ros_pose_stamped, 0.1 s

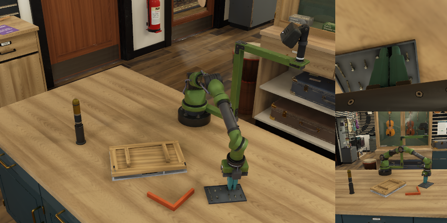R 297 465 17, -7 -9 -99, -77 63 0, 6. Camera 1329 1145 1051, -61 -61 -50, -71 70 0
pose: {position: {x: 0.2968, y: 0.4647, z: 0.0173}, orientation: {x: 0.428, y: -0.902, z: 0.026, w: 0.053}}
gripper: {position: 0.0060}

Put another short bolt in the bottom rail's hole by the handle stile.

pose: {position: {x: 0.2963, y: 0.4649, z: 0.0209}, orientation: {x: 0.428, y: -0.902, z: 0.025, w: 0.054}}
gripper: {position: 0.0001}
